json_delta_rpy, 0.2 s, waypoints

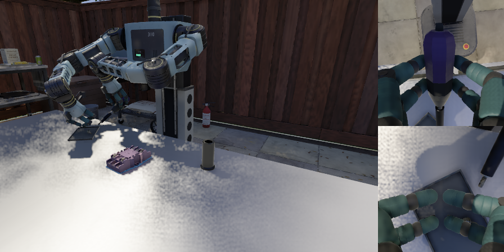R 398 -150 28, -50 -11 -86, -23 97 1, 5, tips 19 -11 108, 19 10 107, -19 11 107, -19 -11 107. L 237 -88 99, -41 4 -91, 11 99 -1, 27, tips 19 20 130, 19 -23 131, -19 -23 131, -19 20 130. Base. Camera 998 734 375, -82 -47 -34, -50 87 1

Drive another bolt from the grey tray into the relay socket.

{"right": {"position": {"x": 5.2, "y": 12.0, "z": -1.9}, "rotation": {"roll": 1.3, "pitch": -5.4, "yaw": 24.9}, "grip": 0.02, "thumb": {"thumb_x": 0.0, "thumb_y": 1.5, "thumb_z": 0.0}, "index": {"index_x": 0.0, "index_y": -1.3, "index_z": 0.0}, "middle": {"middle_x": 0.0, "middle_y": -1.8, "middle_z": -0.2}, "ring": {"ring_x": 0.0, "ring_y": 1.7, "ring_z": 0.0}}, "left": {"position": {"x": -11.9, "y": 5.9, "z": 17.6}, "rotation": {"roll": 0.9, "pitch": 7.1, "yaw": 19.6}, "grip": 0.11, "thumb": {"thumb_x": 0.0, "thumb_y": -24.4, "thumb_z": -10.3}, "index": {"index_x": 1.0, "index_y": 39.8, "index_z": -22.9}, "middle": {"middle_x": 1.0, "middle_y": 39.0, "middle_z": -22.0}, "ring": {"ring_x": 1.0, "ring_y": -37.3, "ring_z": -21.2}}, "base": {"forward": 0.1, "left": 0.1, "turn_left": 0.0}}
